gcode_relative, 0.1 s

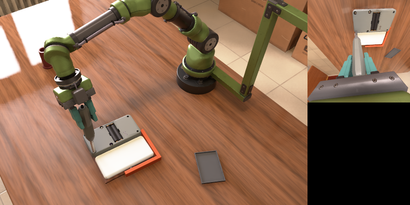R 522 79 211, -2 36 -93, -100 -5 0, 34. Camera 687 625 912, -39 -52 -76, -80 59 0

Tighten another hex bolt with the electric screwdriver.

G91 G1 X1.3 Y1.2 Z0.0 A0.0 B0.0 C0.0 S23.6
